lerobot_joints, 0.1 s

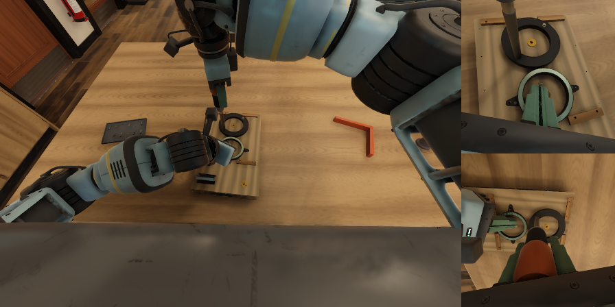R joints 126 1 -86 70 -90 100 -32, 550 28 184, 4 -9 -99, 98 18 3, 37. L joints 78 27 -68 124 25 -84 -130, 483 19 49, 57 -32 -76, -49 -87 0, 2. Torso joints 351. Base. Camera 199 1 476, 51 1 -86, 1 -100 0
{"right_j1.pos": 126.5, "right_j2.pos": 1.0, "right_j3.pos": -85.9, "right_j4.pos": 69.6, "right_j5.pos": -90.5, "right_j6.pos": 99.9, "right_j7.pos": -31.7, "right_grip.pos": 33, "left_j1.pos": 77.8, "left_j2.pos": 26.5, "left_j3.pos": -67.6, "left_j4.pos": 123.9, "left_j5.pos": 24.9, "left_j6.pos": -83.6, "left_j7.pos": -130.1, "left_grip.pos": 2, "t1.pos": 351.1, "forward.pos": 0.0, "left.pos": 0.0, "turn_left.pos": 0.0}

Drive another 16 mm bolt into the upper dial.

{"right_j1.pos": 126.3, "right_j2.pos": 1.1, "right_j3.pos": -85.6, "right_j4.pos": 69.3, "right_j5.pos": -90.2, "right_j6.pos": 99.5, "right_j7.pos": -32.1, "right_grip.pos": 25, "left_j1.pos": 77.4, "left_j2.pos": 26.3, "left_j3.pos": -68.2, "left_j4.pos": 122.4, "left_j5.pos": 24.9, "left_j6.pos": -83.1, "left_j7.pos": -130.3, "left_grip.pos": 0, "t1.pos": 350.7, "forward.pos": 0.0, "left.pos": 0.0, "turn_left.pos": 0.0}
